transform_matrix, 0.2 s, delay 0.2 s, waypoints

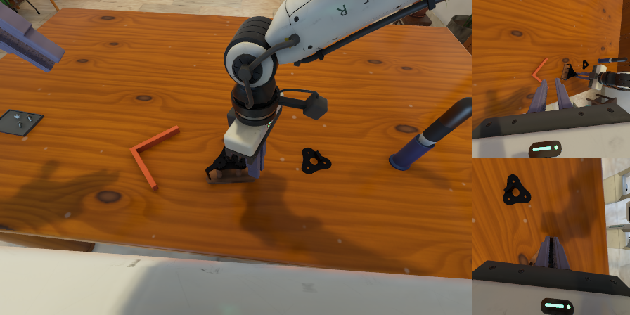R 375 -24 50, -3 -8 -100, -92 40 -1, 10. L 432 316 261, 11 -52 -85, 4 -85 53, 22. Base. Head 4 57. Camera 140 5 452, 54 4 -84, 6 -100 0
right matrix: -0.402 -0.915 -0.027 0.375 -0.911 0.403 -0.083 -0.024 0.087 -0.008 -0.996 0.050; gripper: 0.010
left matrix: 0.993 0.038 0.110 0.432 0.091 -0.848 -0.522 0.316 0.073 0.529 -0.846 0.261; gripper: 0.022
base: 0.000 0.000 0.000
head: 0.064 0.994

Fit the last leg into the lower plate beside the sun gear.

right matrix: -0.388 -0.922 0.000 0.375 -0.921 0.388 -0.012 -0.024 0.011 -0.004 -1.000 0.046; gripper: 0.000
left matrix: 0.993 0.040 0.110 0.431 0.092 -0.847 -0.523 0.316 0.072 0.529 -0.845 0.262
head: 0.063 0.986
